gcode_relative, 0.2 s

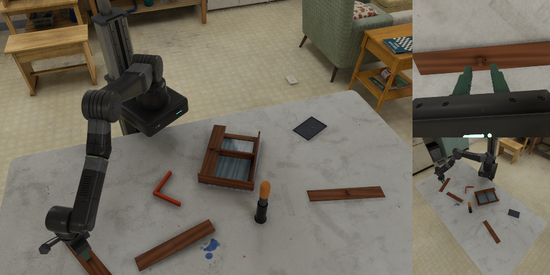R 402 -630 63, 0 0 -100, -100 1 0, 32. Base. Camera 1111 -693 1172, -50 49 -71, 72 69 -3

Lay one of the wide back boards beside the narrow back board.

G91 G1 X0.2 Y1.1 Z-8.1
